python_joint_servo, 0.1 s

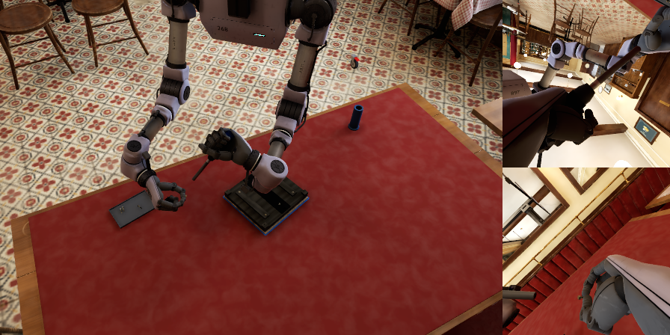R joints 14 3 80 77 -68 6, 526 -48 182, -23 95 -22, 97 21 -7, 0, tips 15 40 107, 21 50 109, 5 44 71, -11 41 63, -27 39 56. L joints 11 -6 81 -72 91 -28, 467 5 403, 49 -64 59, 73 67 12, 0, tips 35 -64 103, 21 -39 66, 5 -38 67, -11 -33 62, -26 -31 59. Torso joints 549. Base. Camera 1147 357 1205, -61 -19 -77, -29 96 0
right.servo_j([0.247, 0.045, 1.398, 1.345, -1.185, 0.101])
right.gripper.move(0.000)
right.move_thumb(0.015, 0.040, 0.107)
right.move_index(0.021, 0.050, 0.109)
right.move_middle(0.005, 0.044, 0.071)
right.move_ring(-0.011, 0.041, 0.063)
right.move_little(-0.027, 0.039, 0.056)
left.servo_j([0.184, -0.098, 1.408, -1.265, 1.593, -0.483])
left.gripper.move(0.000)
left.move_thumb(0.035, -0.064, 0.103)
left.move_index(0.021, -0.039, 0.066)
left.move_middle(0.005, -0.038, 0.067)
left.move_ring(-0.011, -0.033, 0.062)
left.move_little(-0.026, -0.031, 0.059)
torso.move(0.549)
base.move(0.000, 0.000, 0.000)

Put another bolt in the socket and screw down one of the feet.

right.servo_j([0.244, 0.043, 1.403, 1.341, -1.181, 0.103])
right.move_thumb(0.016, 0.043, 0.106)
right.move_index(0.021, 0.047, 0.107)
right.move_middle(0.005, 0.044, 0.070)
right.move_little(-0.027, 0.039, 0.057)
left.servo_j([0.184, -0.098, 1.410, -1.267, 1.592, -0.479])
left.move_thumb(0.035, -0.065, 0.102)
left.move_index(0.020, -0.046, 0.059)
left.move_middle(0.007, -0.046, 0.056)
left.move_ring(-0.010, -0.041, 0.054)
left.move_little(-0.026, -0.041, 0.048)
